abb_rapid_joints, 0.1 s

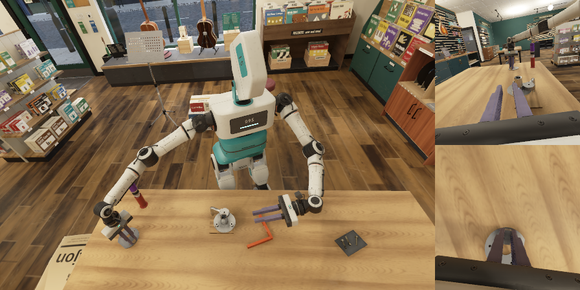R joints 42 75 -45 35 -85 79 -86, 357 -728 25, 13 11 -99, 65 -76 0, 16. L joints 60 11 -65 52 138 -66 89, 520 -124 165, -20 -96 -17, -98 20 1, 25. Torso joints 330. Base. Camera 934 -336 1038, -72 14 -67, 28 95 -10
T_ROB_R: MoveAbsJ [42.4,74.9,-45.1,35.2,-85.4,79.0,-86.0], vmax, fine, tool0;
T_ROB_R: g_MoveTo 15.9;
T_ROB_L: MoveAbsJ [59.9,11.5,-65.5,52.2,138.2,-65.6,88.9], vmax, fine, tool0;
T_ROB_L: g_MoveTo 25.0;
Set_torso [329.8];
Set_base [0.0,0.0,0.0];

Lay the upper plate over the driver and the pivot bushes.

T_ROB_R: MoveAbsJ [41.2,79.1,-44.7,43.0,-83.9,80.2,-81.5], vmax, fine, tool0;
T_ROB_R: g_MoveTo 0.0;
T_ROB_L: MoveAbsJ [59.8,11.6,-65.5,52.4,138.2,-65.6,88.9], vmax, fine, tool0;
Set_base [0.0,-0.1,0.0];
